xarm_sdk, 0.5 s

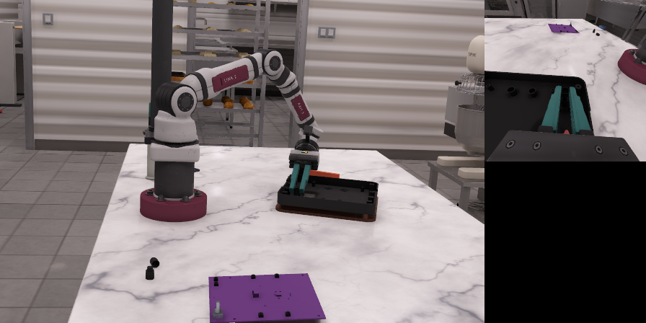R 330 58 55, -29 -83 -48, -94 34 -2, 15. Camera -8 -1574 498, 11 97 -22, 99 -10 5
arm.set_servo_cartesian([329.7, 57.7, 55.0, -177.9, -61.4, -112.0])
arm.set_gripper_position(164)

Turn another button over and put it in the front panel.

arm.set_servo_cartesian([329.0, 58.4, 49.1, -178.4, -61.0, -111.5])
arm.set_gripper_position(102)
